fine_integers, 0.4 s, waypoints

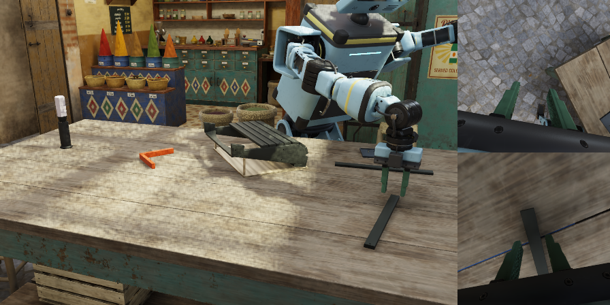R 666 -380 45, 0 -1 -100, 87 50 0, 37. L 485 370 254, 26 0 -97, 0 -100 0, 44. Base. Camera 1348 -1268 498, -83 46 -32, 49 87 -1
66568,-37994,4476,15684,27150,-57,3748,48534,36980,25445,31144,76,4075,4448,0,0,0

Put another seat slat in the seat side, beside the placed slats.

66618,-37971,1803,15690,27148,-54,3748,48541,36979,25441,31144,76,4074,4448,-15,-17,0
